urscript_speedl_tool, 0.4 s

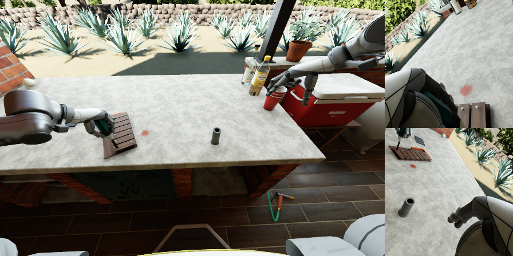R 356 269 421, 0 100 0, -79 0 61, 104, tips 9 -10 133, 26 112 135, 7 112 136, -11 43 71. L -370 411 373, 0 100 4, -49 3 -87, 25, tips 15 -29 133, 26 -68 135, 7 -72 134, -11 -67 131. Base. Camera 550, 0 72 70, 100 0 0

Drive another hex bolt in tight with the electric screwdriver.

speedl(in_tool([0.000, 0.000, 0.000, 0.00, 0.00, 0.00]), a=5) # right
rq_move(1) # right
set_thumb([0.000, 0.000, 0.000]) # right
set_index([0.000, 0.000, 0.000]) # right
set_middle([0.000, 0.000, 0.000]) # right
set_ring([0.000, 0.000, 0.000]) # right
speedl(in_tool([-0.018, -0.011, -0.019, -0.08, 0.12, 0.00]), a=5) # left
rq_move(231) # left
set_thumb([0.000, -0.002, -0.002]) # left
set_index([0.000, 0.000, 0.000]) # left
set_middle([0.000, 0.000, 0.000]) # left
set_ring([0.000, 0.000, 0.000]) # left
set_base([0.000, 0.000, 0.000])
